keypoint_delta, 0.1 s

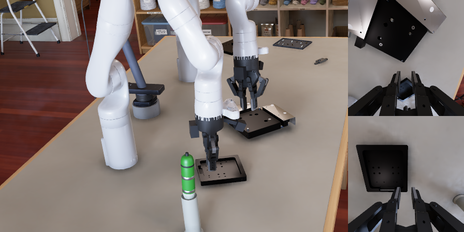R 13 768 1259, -5 100 0, 10 0 -99, 24. L 148 720 1500, -2 98 -19, 84 -9 -53, 24. Camera 851, -5 44 90, 99 12 0

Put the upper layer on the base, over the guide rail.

L483507461503500502495498486
